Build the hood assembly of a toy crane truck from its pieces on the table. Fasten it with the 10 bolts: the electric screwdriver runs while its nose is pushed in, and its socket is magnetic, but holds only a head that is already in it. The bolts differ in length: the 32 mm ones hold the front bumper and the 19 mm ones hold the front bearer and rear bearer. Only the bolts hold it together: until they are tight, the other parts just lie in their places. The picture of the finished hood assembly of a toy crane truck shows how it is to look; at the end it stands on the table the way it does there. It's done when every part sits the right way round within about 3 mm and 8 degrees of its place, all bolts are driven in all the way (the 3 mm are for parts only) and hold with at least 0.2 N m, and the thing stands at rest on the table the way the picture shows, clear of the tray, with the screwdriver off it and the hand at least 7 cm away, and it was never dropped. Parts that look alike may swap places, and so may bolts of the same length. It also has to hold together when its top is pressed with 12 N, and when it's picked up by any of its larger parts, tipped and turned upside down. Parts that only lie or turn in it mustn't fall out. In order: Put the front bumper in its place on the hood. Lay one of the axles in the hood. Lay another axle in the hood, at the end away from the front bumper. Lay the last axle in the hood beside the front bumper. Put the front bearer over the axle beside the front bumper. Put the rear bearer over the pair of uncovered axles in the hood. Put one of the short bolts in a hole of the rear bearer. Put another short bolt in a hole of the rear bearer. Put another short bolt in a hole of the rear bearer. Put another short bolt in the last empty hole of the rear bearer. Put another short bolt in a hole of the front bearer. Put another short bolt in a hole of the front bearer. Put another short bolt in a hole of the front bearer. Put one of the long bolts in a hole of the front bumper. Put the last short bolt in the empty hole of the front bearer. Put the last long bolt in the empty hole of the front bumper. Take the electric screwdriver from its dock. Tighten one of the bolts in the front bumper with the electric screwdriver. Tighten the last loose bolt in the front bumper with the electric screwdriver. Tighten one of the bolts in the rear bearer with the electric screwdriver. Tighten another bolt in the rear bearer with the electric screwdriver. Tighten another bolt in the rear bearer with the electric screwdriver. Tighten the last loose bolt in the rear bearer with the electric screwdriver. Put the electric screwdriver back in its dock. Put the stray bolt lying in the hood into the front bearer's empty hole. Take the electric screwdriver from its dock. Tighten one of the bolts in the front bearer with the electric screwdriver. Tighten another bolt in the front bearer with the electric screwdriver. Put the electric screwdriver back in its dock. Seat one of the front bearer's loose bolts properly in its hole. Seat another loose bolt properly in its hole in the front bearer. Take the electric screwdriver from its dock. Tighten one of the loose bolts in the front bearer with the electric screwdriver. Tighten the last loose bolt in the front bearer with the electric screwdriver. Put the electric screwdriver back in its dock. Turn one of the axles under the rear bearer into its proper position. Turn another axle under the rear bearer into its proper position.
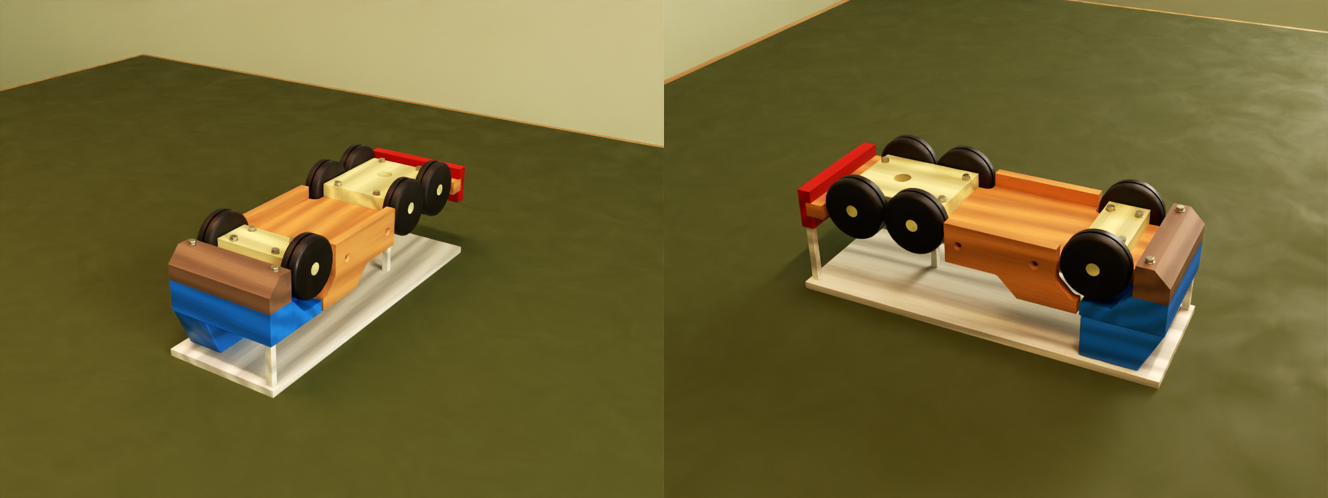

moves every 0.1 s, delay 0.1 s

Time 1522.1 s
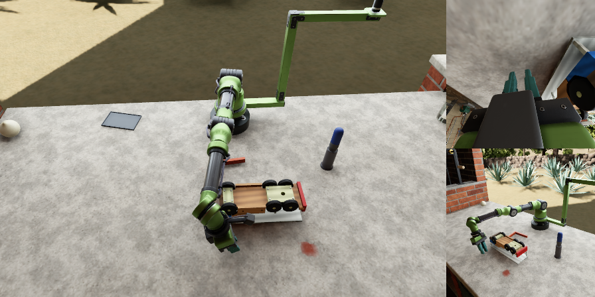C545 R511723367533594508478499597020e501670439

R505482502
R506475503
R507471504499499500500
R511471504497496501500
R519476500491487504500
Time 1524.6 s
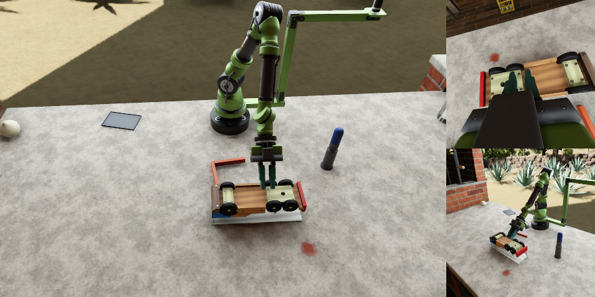C545 R536699403504564424400500495020e537605499

R500501501500500501500
hold
R500500500
hold
hold
R500500500
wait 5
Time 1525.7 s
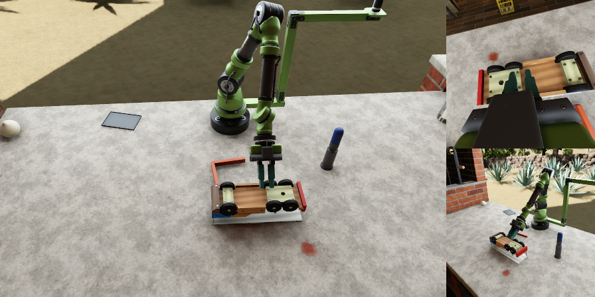C545 R536699403503564424400499495020e537605500

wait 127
R500500500502502498500
R500499500504504495500e488496498
R501499499507508492500
R503499498510512489500
R504499496513516486500
R505499494515519484480
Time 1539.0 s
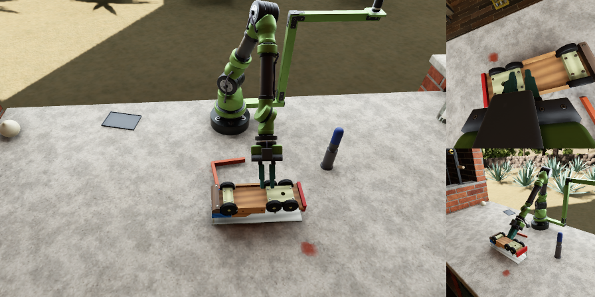C545 R537699402502573432401513510020e531604498

R506500493516521484500
R506501493516523485500e509507486
R507500493516524486500
R507500493516524487500
R506501493516525489500
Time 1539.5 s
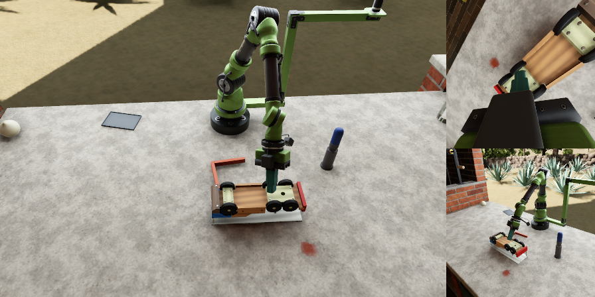C545 R540699399501588452418529550000e534606492

R506501493516526491500
R506501493515526492500
R506501494515527493500
R506501494516527495500
R506501495515526497500
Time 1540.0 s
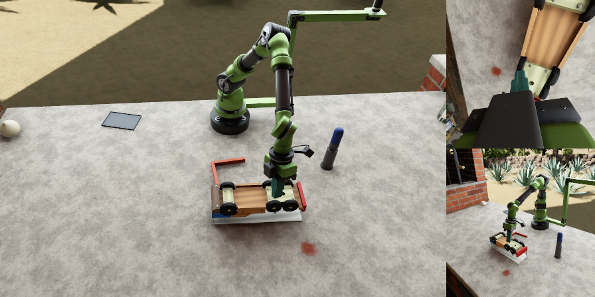C545 R543699395501598479458519588000e542615480

R504502497513523498500
R502503499510518499500
R501505500506510500500
R500506500502504500500
R500504500
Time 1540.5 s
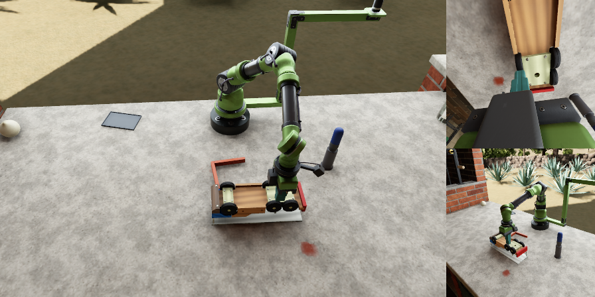C545 R545701394500600500493500600000e545625469

hold
R500500500500500500500
R501500500
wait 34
R499501500
R499502500
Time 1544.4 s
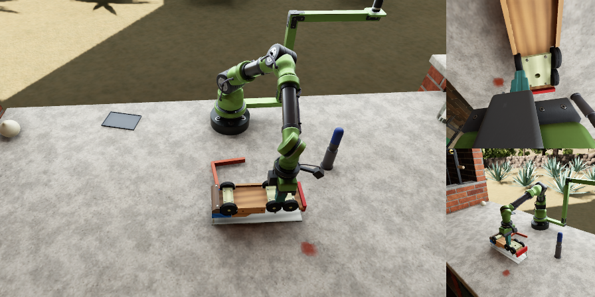C545 R545702394500600500494500600000e546625469

R500502500
R500503499
hold
R500502500
R500501500
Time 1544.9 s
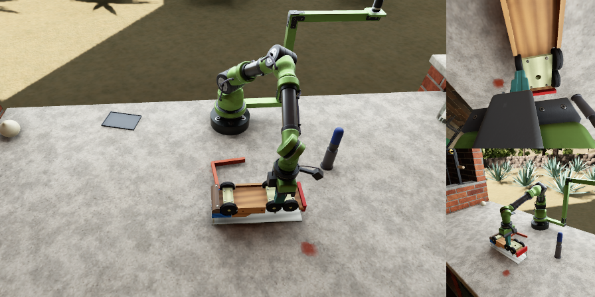C545 R545703393500600500494500600000e546626469

R500501500
R500502500
hold
R500501500
R500502500
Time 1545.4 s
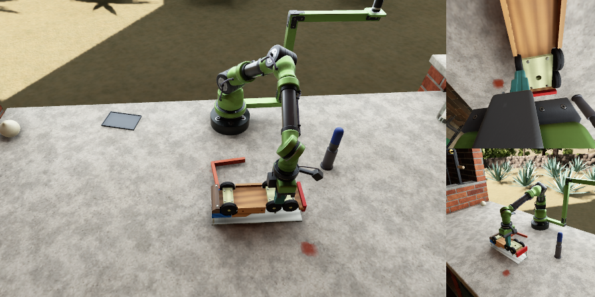C545 R545704393500600500494500600000e546626469

hold
R500500500
hold
hold
hold
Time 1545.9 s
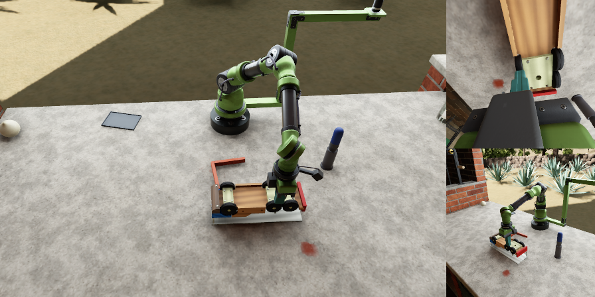C545 R545704393500600500494500600000e546626469

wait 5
R500501500
hold
R498501500
R496501500
R494501500
R494501500
R495501500
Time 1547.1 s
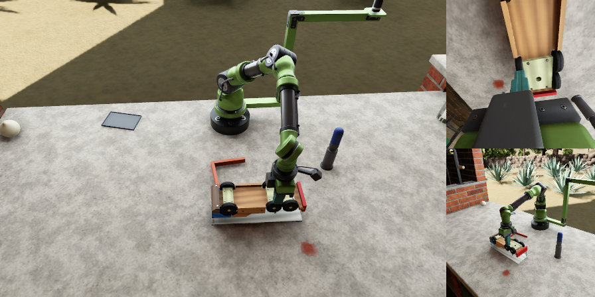C545 R544704393500600500494500600000e545626469

R495502500
R495502500
R494502500
R494501500
R495501500
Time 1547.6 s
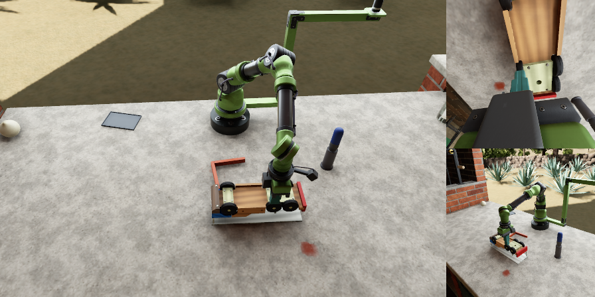C545 R541704393500600500494500600000e544625468

R496501500
R496501500
R497501500
hold
hold
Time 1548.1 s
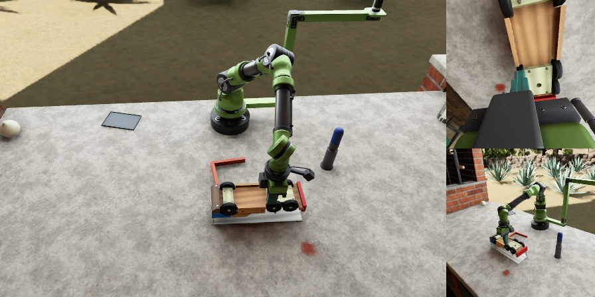C545 R539704393500600500494500600000e543625468

hold
hold
hold
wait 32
R500500500
R500496500
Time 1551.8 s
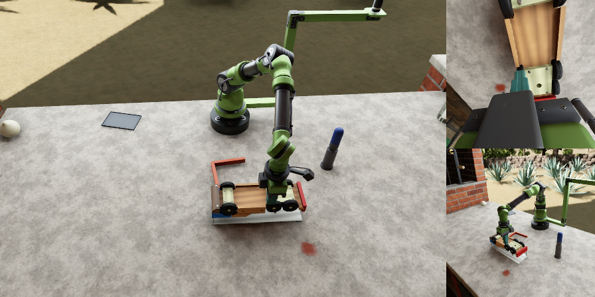C545 R539704393500600500494500600000e543625468

R505494500
R513494500
R522496501
R528498502
R530500502
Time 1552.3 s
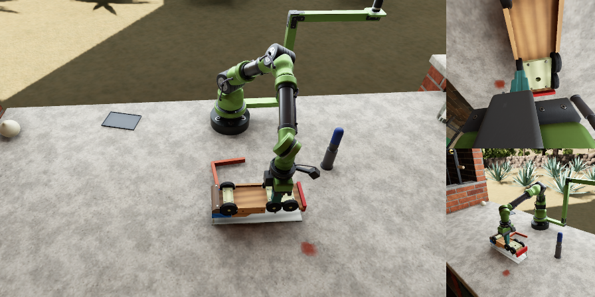C545 R544701393500600500494500600000e545625469

R529501502
R522501502
R513501501
R506502500
hold
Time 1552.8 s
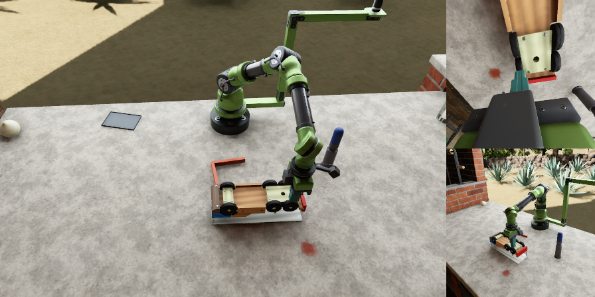C545 R557702394500600500494500600000e549628470

hold
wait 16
R500501500
R500503500
R500503500
R500502500
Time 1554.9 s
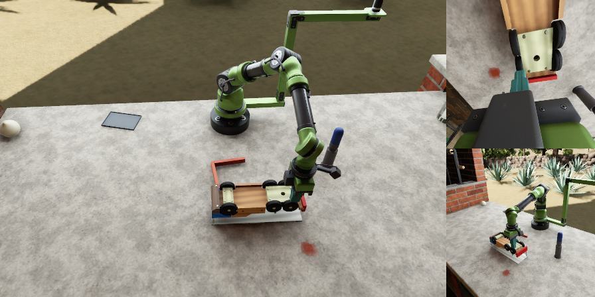C545 R557702394500600500494500600000e550628470

R500502500
R500502500
hold
R500501500
R500502500
hold
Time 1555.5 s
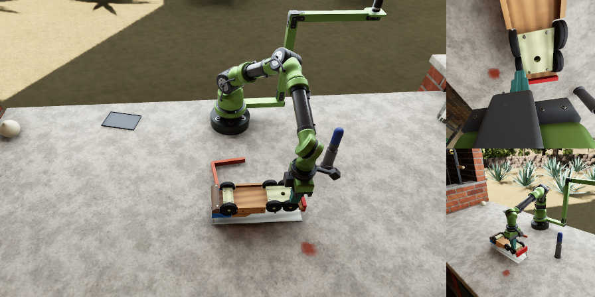C545 R557704394500600500494500600000e550628470

R500502501
R500503501
hold
R500500500
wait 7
R500501501
hold
R498502501
